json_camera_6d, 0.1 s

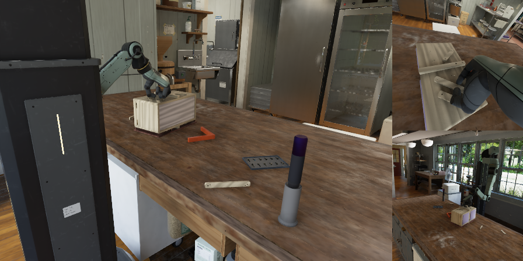R -184 -153 1252, -16 80 58, 97 3 23, 4, tips 23 38 129, 24 69 131, 8 54 79, -13 50 71. Base. Camera 425, 2 -95 -32
{"arm": {"position": [-0.184, -0.153, 1.252], "rotation": [-0.168, -0.598, 0.783, 0.973, 0.029, 0.230], "gripper": 0.004, "thumb": [0.023, 0.038, 0.129], "index": [0.024, 0.069, 0.131], "middle": [0.008, 0.054, 0.079], "ring": [-0.013, 0.050, 0.071]}, "base": [0.000, 0.000, 0.000]}

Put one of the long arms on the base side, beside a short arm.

{"arm": {"position": [-0.184, -0.153, 1.253], "rotation": [-0.167, -0.599, 0.783, 0.973, 0.029, 0.230], "gripper": 0.010, "thumb": [0.023, 0.034, 0.129], "index": [0.023, 0.076, 0.131], "middle": [0.008, 0.053, 0.084], "ring": [-0.013, 0.049, 0.076]}, "base": [0.000, 0.000, 0.000]}
